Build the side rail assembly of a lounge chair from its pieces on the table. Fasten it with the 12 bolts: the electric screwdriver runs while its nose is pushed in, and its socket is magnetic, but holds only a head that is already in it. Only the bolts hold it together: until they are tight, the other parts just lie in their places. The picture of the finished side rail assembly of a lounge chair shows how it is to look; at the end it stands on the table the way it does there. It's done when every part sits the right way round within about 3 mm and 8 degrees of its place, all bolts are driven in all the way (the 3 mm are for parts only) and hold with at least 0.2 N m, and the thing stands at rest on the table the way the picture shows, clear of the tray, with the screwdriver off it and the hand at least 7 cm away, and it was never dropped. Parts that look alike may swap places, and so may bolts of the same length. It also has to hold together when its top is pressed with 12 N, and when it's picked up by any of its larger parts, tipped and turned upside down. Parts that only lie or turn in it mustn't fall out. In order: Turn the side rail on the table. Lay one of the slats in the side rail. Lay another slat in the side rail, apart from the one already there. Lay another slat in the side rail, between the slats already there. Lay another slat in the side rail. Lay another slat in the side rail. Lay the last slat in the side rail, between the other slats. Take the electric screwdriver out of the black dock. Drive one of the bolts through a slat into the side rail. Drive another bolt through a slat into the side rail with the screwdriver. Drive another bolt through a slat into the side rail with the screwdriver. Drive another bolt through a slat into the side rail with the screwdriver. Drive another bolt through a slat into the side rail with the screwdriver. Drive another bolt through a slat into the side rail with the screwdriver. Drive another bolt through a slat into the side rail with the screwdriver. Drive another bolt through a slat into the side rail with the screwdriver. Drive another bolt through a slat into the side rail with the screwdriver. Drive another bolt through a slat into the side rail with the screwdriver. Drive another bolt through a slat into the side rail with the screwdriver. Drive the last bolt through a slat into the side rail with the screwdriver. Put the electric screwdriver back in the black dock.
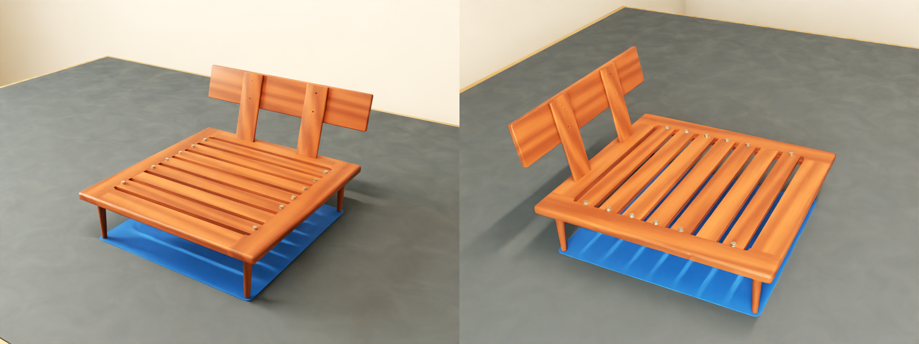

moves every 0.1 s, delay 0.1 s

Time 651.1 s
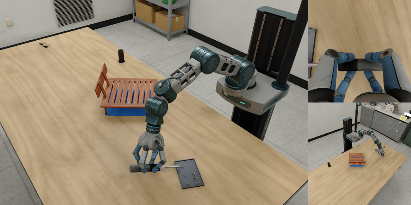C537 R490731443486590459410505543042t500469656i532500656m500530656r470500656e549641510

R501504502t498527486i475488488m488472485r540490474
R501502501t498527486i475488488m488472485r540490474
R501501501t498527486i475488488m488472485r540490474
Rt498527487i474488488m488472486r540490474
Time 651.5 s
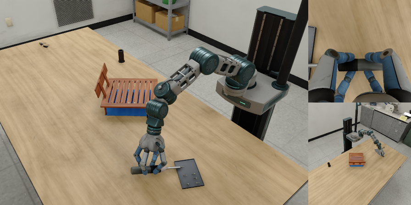C537 R491734443487590459410506543042t500469656i532500656m500530656r470500656e549641510

Rt498527487i475488488m488472486r540490474
Rt498527487i475488488m488472486r540490474
Rt498527487i475488488m488472485r540490474
Rt498527487i475488488m488472485r540490474
Rt498527487i474488488m488472485r540490474
Rt498527487i474488488m488472486r540490474
Rt498527487i475488488m488472485r540490474
Rt498527487i475488488m488472485r540490474
Rt498527487i474488488m488472485r540490474
Rt498527487i474488488m488472485r540490474
Rt498527487i474488488m488472485r540490474
Rt498527487i474488488m488472485r540490474
Rt498527487i474488488m488472485r540490474
Rt498527487i474488488m488472485r540490474
Rt498527487i474488488m488472485r540490474
Rt498527487i474488488m488472485r540490474
Rt498527487i474488488m488472485r540490474
Rt498527487i474488488m488472485r539490474
Rt498527487i474488488m488472485r539490474
Rt498527487i474488488m488472485r539490474
Rt498527487i474488488m488472486r539490475
Rt498527487i474488488m488472486r539490475
Rt498527487i474488488m488472486r539490475
Rt498527487i474488488m488472486r539490475
Rt498527487i474488488m488472486r539490475
R500499501t498527487i474488488m488472486r539490475
Rt498527487i474488488m488472486r539490475
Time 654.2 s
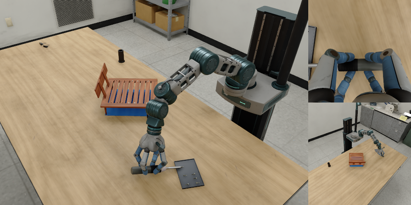C537 R491734444487590459410506543042t500469656i532500656m500530656r470500656e549641510

R501499501t498527487i474488488m488472486r539490475
Rt498527487i474488488m488472486r539490475e504501499
R502499500t498527487i474488488m488472486r539490475
R502499500t498527487i474488488m488472485r539490475
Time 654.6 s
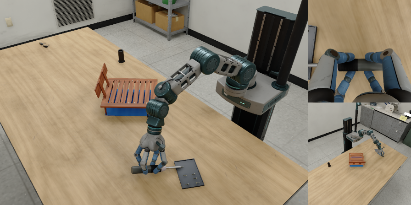C537 R491734444487590459410506543042t500469656i532500656m500530656r470500656e549641510

R502498501t498527487i474488488m488472486r539490475
R503499501t498527487i474488488m488472486r539490475
R505499501t498527487i474488488m488472486r539490475
R505500501t498527487i474488488m488472486r539490475
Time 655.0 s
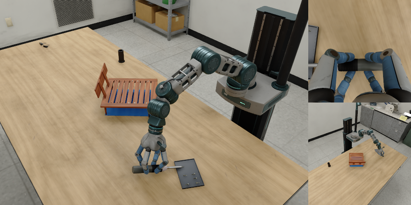C537 R493733444486590459410506542042t500469656i532500656m500530656r470500656e551640510

R505500502t498527487i474488488m488472486r539490475
R506499503t498527487i474488488m488472485r539490475
R507499503t498527487i474488488m488472485r539490475
R509499502t498527487i474488488m488472486r539490475
